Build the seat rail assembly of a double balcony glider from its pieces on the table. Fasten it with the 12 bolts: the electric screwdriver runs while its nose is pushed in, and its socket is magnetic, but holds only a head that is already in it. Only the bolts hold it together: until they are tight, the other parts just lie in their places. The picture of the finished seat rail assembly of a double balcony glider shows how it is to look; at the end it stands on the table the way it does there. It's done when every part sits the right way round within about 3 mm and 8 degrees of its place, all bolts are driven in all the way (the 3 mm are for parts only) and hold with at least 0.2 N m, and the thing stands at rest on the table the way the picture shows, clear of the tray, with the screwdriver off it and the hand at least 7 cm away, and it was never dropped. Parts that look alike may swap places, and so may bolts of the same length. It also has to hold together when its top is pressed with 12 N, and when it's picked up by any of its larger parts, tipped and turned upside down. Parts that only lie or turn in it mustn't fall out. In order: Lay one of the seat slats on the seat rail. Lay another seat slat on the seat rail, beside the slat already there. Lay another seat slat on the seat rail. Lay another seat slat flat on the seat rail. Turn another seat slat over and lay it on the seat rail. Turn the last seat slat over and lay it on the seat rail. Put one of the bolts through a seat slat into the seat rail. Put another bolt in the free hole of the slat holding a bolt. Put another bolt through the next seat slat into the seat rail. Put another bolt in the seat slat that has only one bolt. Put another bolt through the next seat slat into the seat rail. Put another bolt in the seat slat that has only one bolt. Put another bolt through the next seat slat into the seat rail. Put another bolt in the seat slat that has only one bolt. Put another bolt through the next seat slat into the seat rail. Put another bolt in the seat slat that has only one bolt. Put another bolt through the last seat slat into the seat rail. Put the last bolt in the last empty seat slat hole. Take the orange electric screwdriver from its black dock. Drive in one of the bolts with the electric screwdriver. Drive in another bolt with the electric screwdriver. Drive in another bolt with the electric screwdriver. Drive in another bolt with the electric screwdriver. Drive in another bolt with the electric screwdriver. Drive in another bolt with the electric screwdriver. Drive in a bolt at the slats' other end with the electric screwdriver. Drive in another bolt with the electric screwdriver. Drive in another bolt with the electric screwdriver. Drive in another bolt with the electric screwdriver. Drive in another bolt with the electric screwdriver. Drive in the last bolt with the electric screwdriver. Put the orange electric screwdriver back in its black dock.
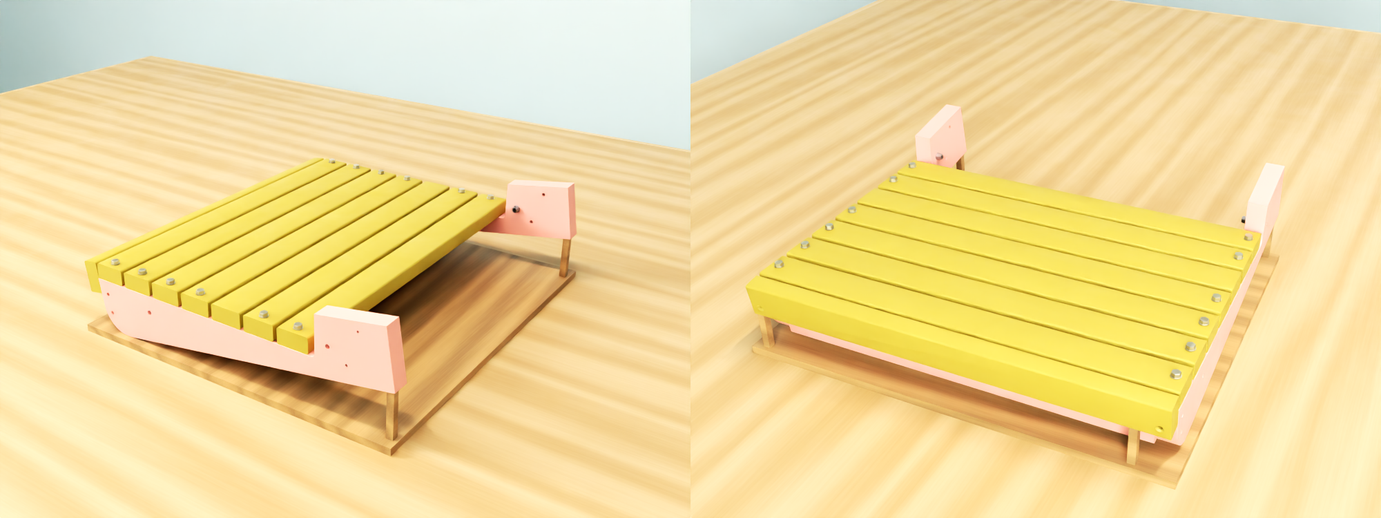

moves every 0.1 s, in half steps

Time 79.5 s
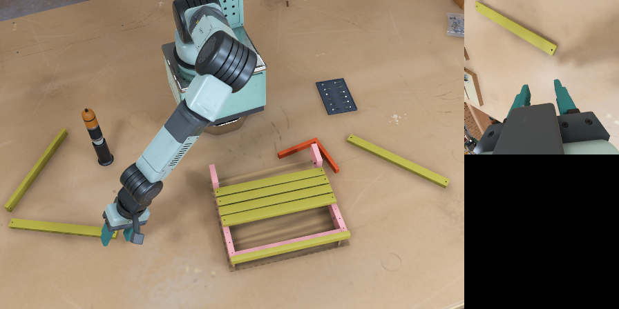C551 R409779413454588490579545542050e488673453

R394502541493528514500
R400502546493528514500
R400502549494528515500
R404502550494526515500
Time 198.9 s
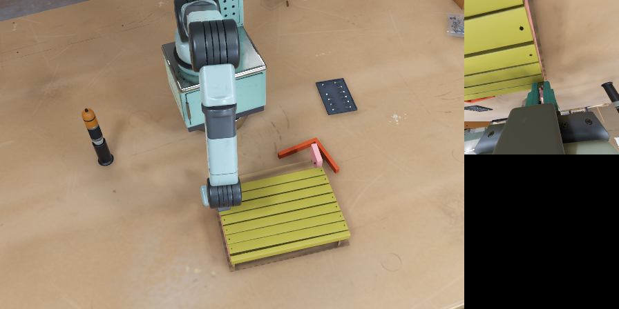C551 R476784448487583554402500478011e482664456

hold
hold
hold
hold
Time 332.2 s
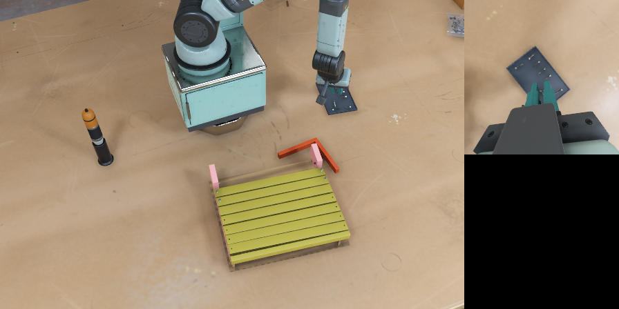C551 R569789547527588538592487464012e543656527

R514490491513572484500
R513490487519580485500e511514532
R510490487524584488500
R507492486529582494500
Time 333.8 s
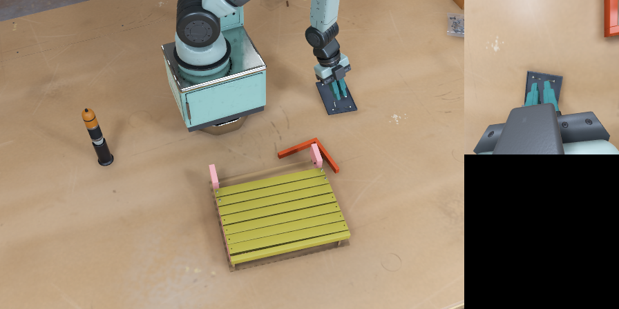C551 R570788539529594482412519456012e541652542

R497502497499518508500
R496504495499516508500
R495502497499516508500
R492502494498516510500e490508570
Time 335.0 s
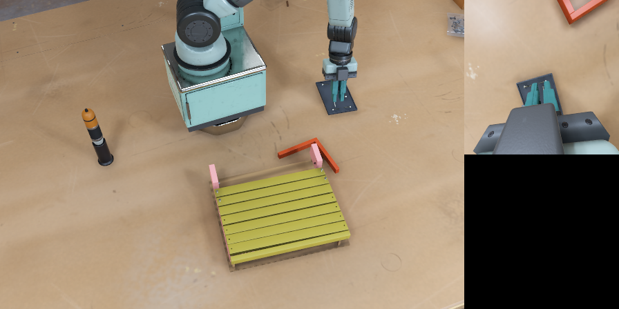C551 R568790538501596473400499493012e543656543

hold
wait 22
R498500501497500500500
R500502503492500499500
R498504504486500499500
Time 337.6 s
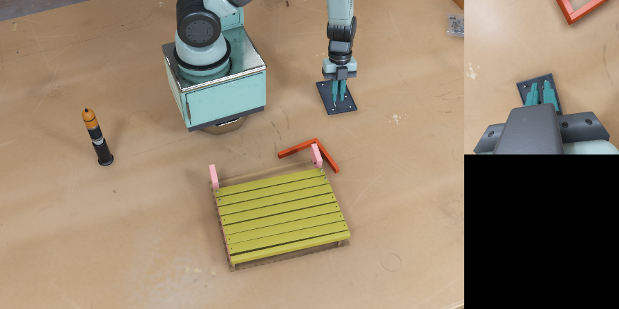C551 R568790538502595470400500493012e543656545

R501506507479500499500
R499506508470500499500
R499506508467500498500
R498506510466500497500
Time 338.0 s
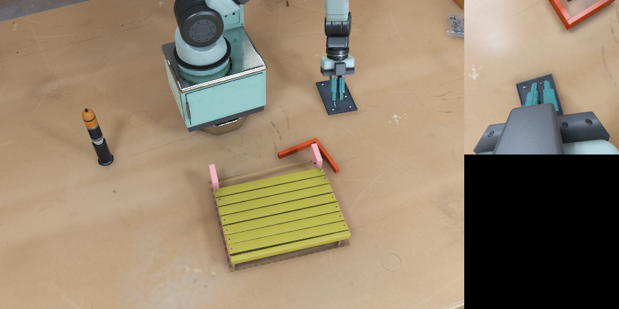C551 R568791539503588452400499493012e544662558

R499506511466500497500
R500504510469500497500
R500504510469500497500
R500506510472500497500
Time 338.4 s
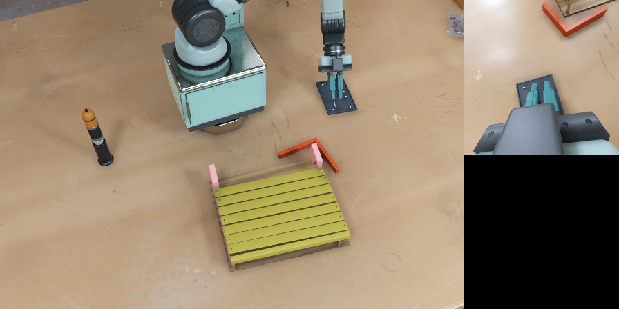C551 R568792542504574433400500493012e544670571

R499508508477500498500
R499512506483500498500
R500514503490500500500
R500514500
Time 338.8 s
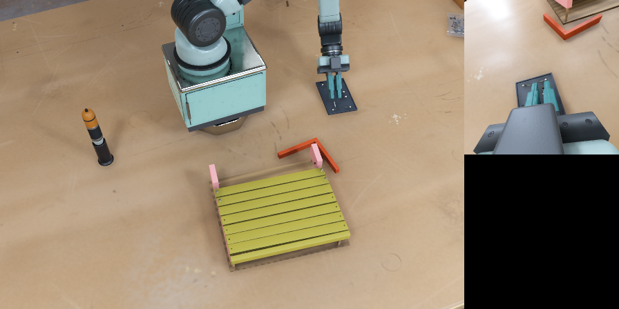C551 R567794543505565424400500493012e544678577

R500510500
R500504500499500498500
hold
R500500500
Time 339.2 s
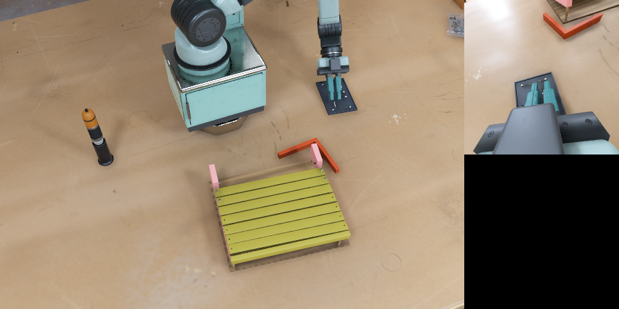C551 R567796543505564423400500494012e544680578

Re530502436
hold
R502500499
R500504503
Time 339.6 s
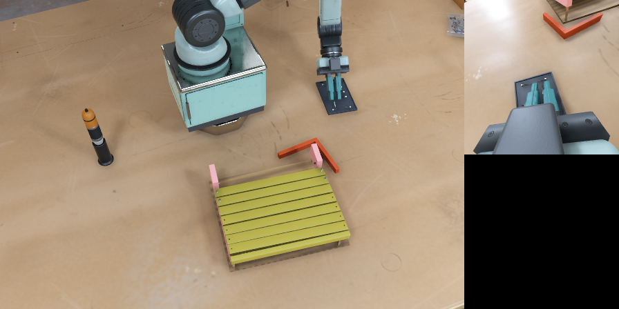C551 R567796543505564423400500493012e548680570

R500506500
R500508500
R500508500
R500506500
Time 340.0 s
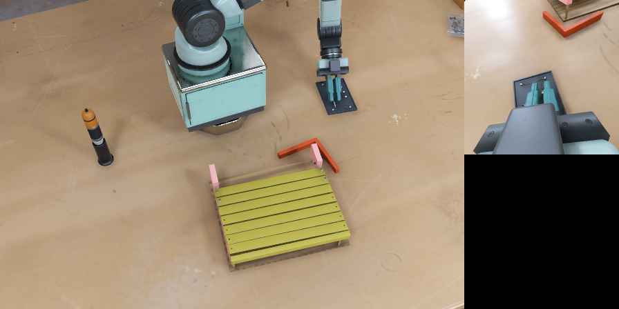C551 R567797543505564423400500494012e548682570

R500506500
R500506500
R500506500
R500500500
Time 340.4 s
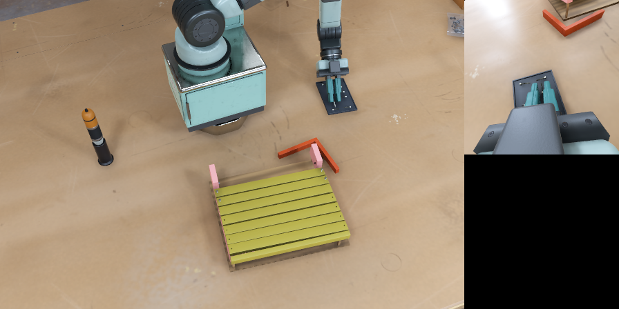C551 R567798543505564423400500493012e549682571

hold
hold
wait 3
R500500500500500500497
hold
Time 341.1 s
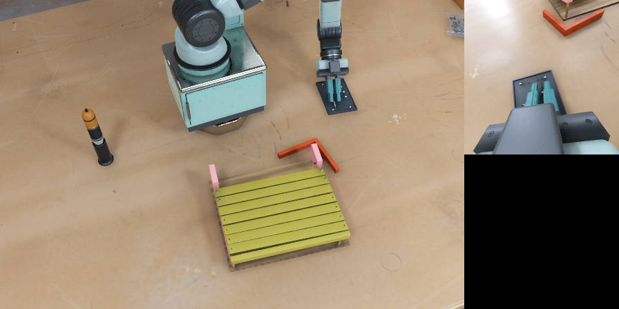C551 R567798543505564423400500493010e549682571

hold
R500500500500500500497
hold
hold
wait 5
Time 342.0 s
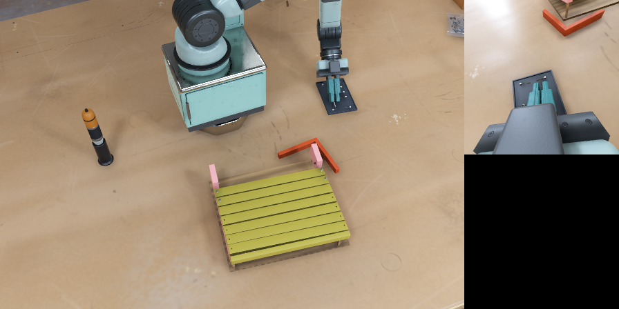C551 R567798543505564423400500493006e549682571

Re511504475
hold
hold
hold
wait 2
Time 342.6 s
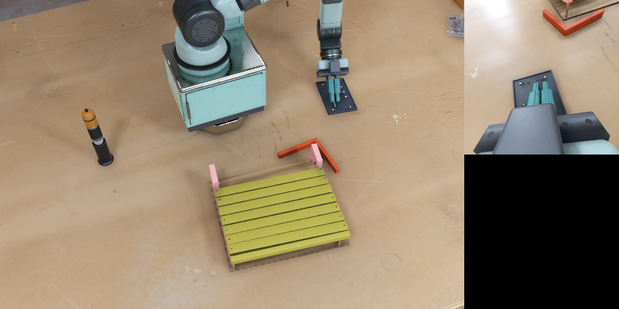C551 R567798543505564423400500493006e550683567

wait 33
R500496500
R499480498
R498462494502502499500
R499446483506504498500
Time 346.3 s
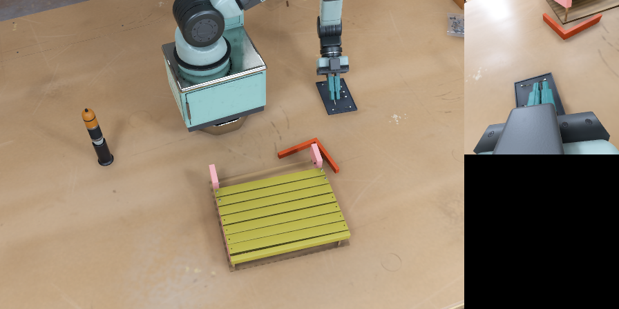C551 R567794543505564423400501494006e549679566

R503442466509506495500
R507448440515510490500
R508458418520514489500
R505462402523518487500
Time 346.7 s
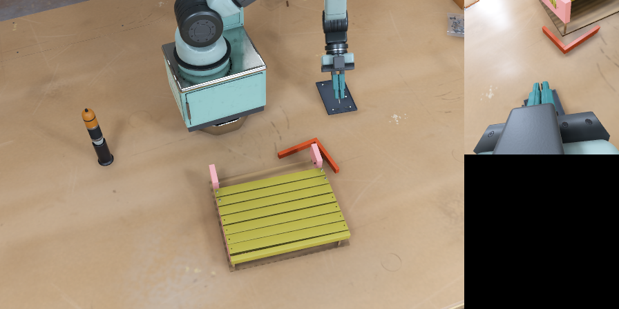C551 R568783530504572430400507501006e546664553

R498470403523518487500
R491476401524520485500e471444420
R486482405523520487500
R482486403521520485500
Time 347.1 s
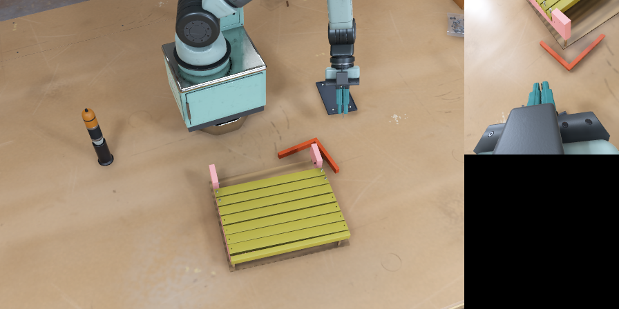C551 R567778510503582443403516517006e541652536

R480490403521520485500
R473490408521520485500
R466490409519520485500
R461492408519520485500
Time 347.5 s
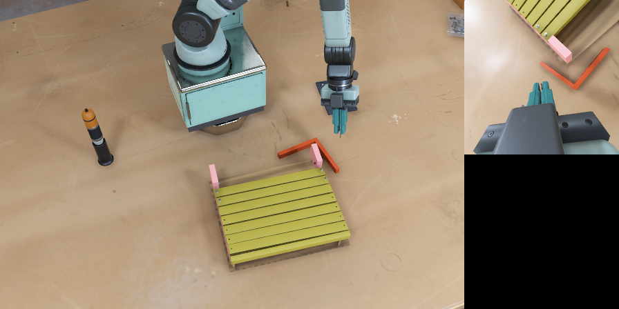C551 R561775489505590456409522535006e534645520

R458492411520520486500
R449492413520522486500
R443492415519522485500
R435492418519522485500
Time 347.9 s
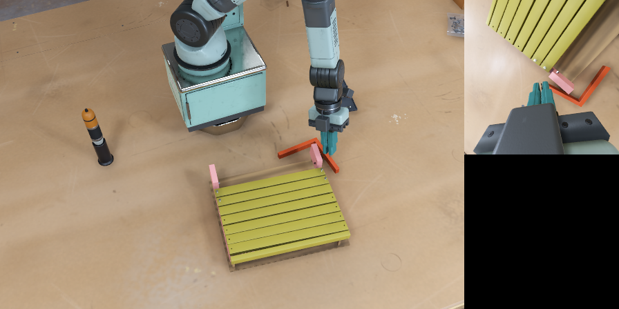C551 R551774471509594468418526552006e524642506

R431492422520522486500
R429496424520522486500
R430500428520520486500
R424502430520522483500
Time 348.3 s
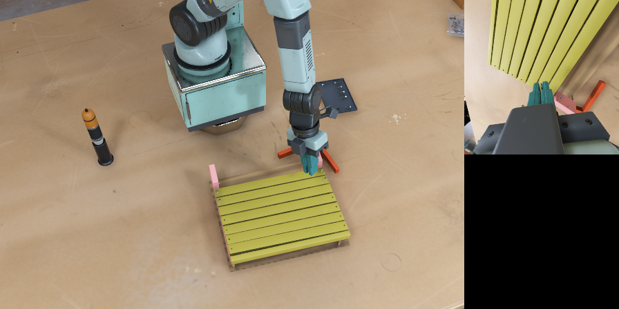C551 R537773455515597480430525567006e510640490

R423504434520522483500
R422502437520522483500
R420502444521520485500
R413502447521520485500
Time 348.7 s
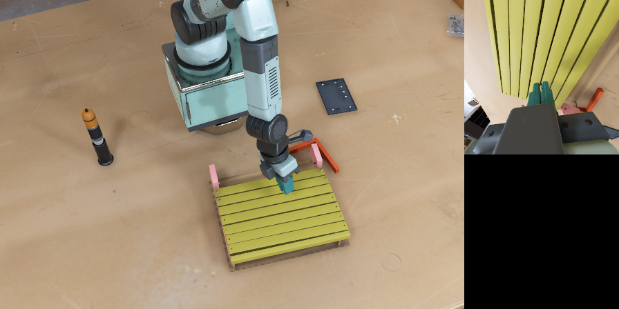C551 R520774441524597492445521581006e498642478

R407502453520520483500
R407504460520520483500e446524456
R404504462520520483500
R404504468522520482500
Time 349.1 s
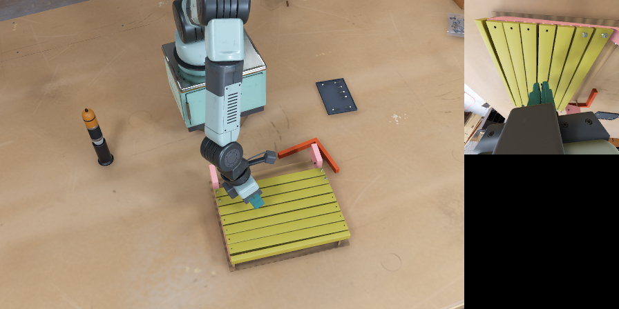C551 R500774432535594502460513591006e486647469

R406504471520520481500
R417508478520518481500
R425510484517516483500
R438514491514512486500
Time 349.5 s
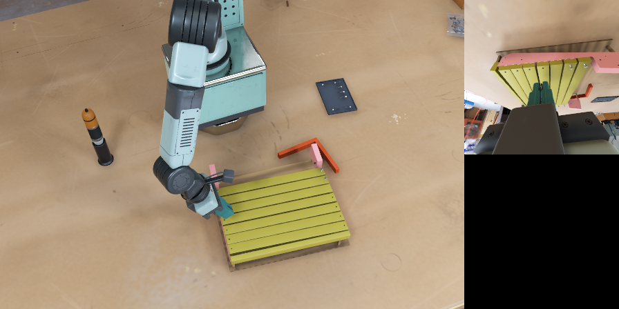C551 R482776427548587510474504596006e472655460

R453516497510508490500
R469516500506506492500
R483512498503504495500
hold
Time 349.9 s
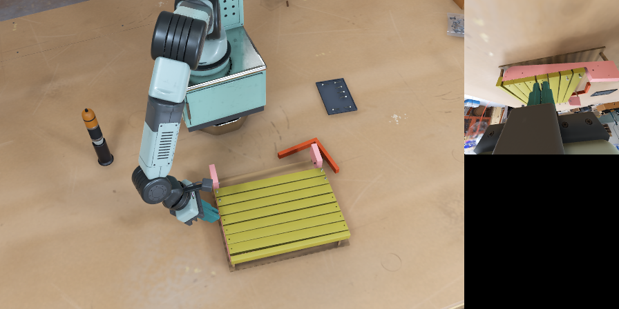C551 R475779427554583512478500598006e465661457

hold
hold
hold
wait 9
R508504504
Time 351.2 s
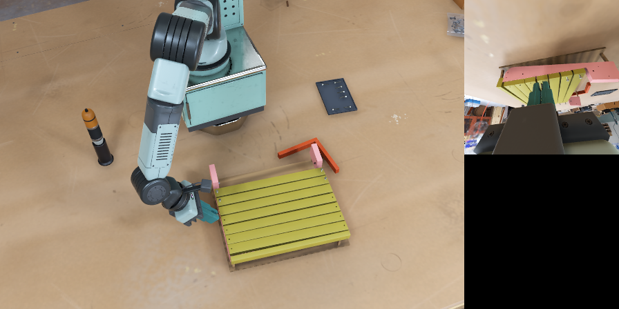C551 R474779426555583512479500598006e465661456

R519510508
R522512508
R518512506
R508510504
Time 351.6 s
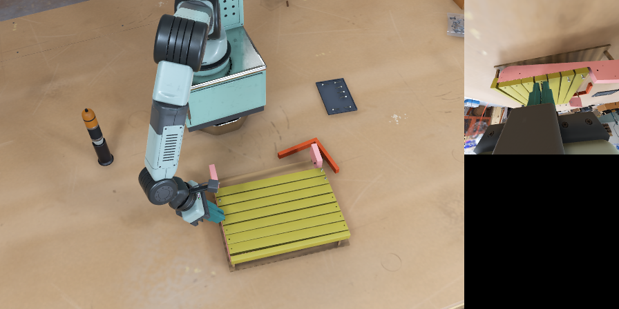C551 R478781428555583512478500598006e466662456

hold
R500500500
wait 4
R500502500
R500504500
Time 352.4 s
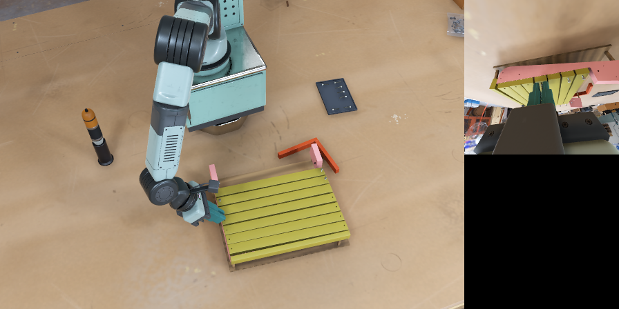C551 R478782428555583512478500598006e466662456

R500504500
R500504500
hold
R500504500
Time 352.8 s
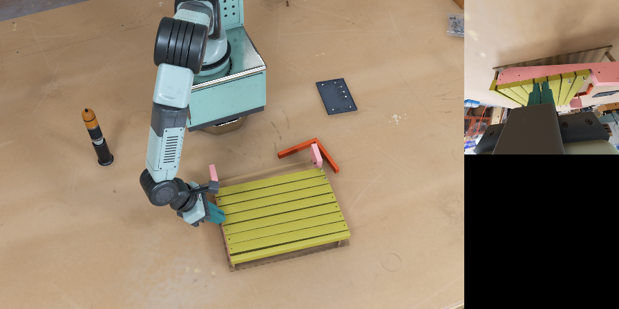C551 R478783428555583512478500598006e466663455

R500506500
R500510500
R500512500
R500510500
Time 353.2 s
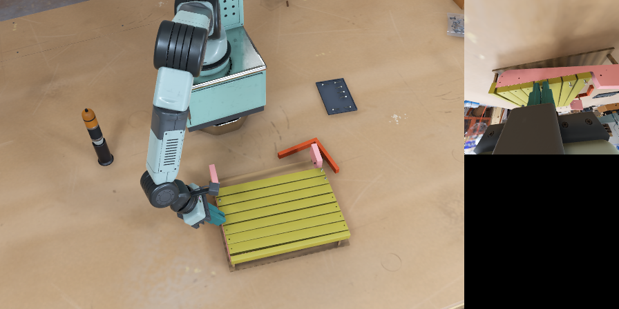C551 R478785428555583512478500598006e466664455

R500506500
hold
hold
hold
Re471496503
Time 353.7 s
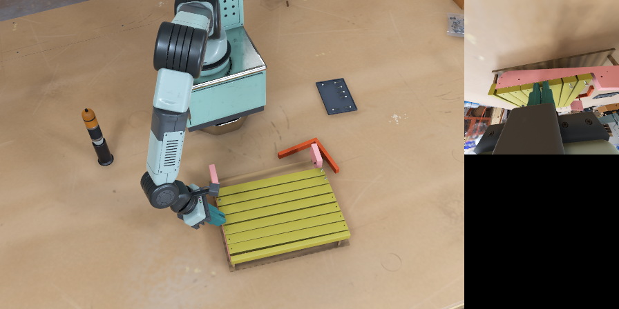C551 R479785428554583512478500598006e466665454

R500500500500500500505
hold
hold
hold
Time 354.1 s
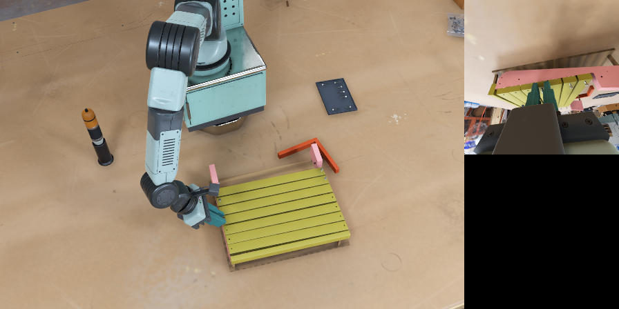C551 R478785428554583512478500598011e462664455

hold
hold
hold
hold
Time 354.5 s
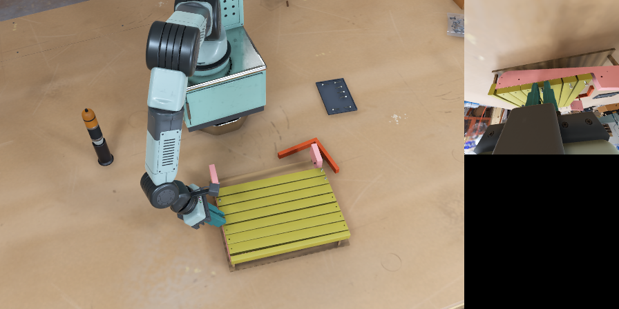C551 R478785428555583512478500598011e462664455

hold
Re491498502
hold
hold
